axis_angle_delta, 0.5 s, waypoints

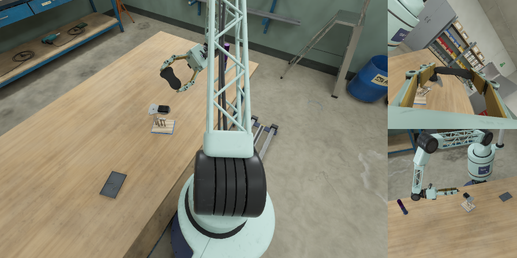R 480 -382 269, 11 99 -2, 76 -7 65, 113. Base. Camera 19 149 825, 31 -49 -81, -84 -54 0

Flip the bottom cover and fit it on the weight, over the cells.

position: 1.0 8.4 -2.8; rotation: -0.07 0.78 0.62 35.7; gripper: 10.4
